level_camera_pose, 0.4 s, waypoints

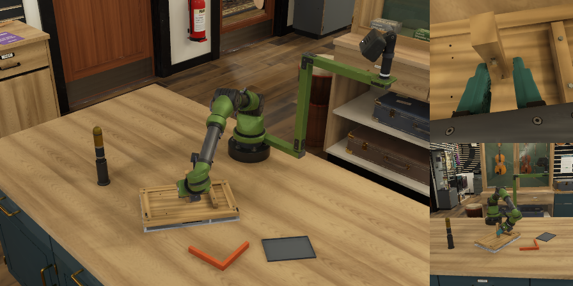R -83 977 1365, -18 71 69, 97 0 25, 30. Camera 1051, 0 50 87, 100 0 0
R479744591482571569597500525030

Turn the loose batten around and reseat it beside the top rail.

R479744591482571569597500525000
